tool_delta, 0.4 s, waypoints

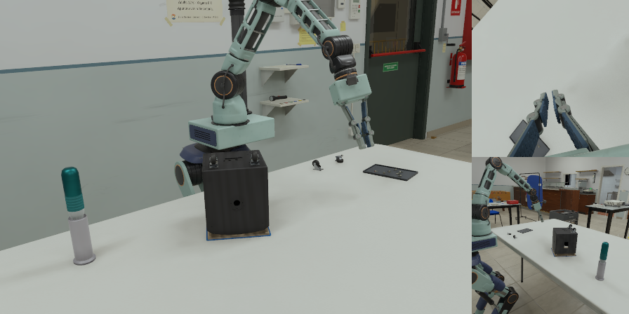R 351 295 1105, 22 92 -33, -97 17 -18, 12. Base. Camera 1216, -1 28 96, 100 5 0

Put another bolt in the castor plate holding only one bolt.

R398399534489482492500 B500500500
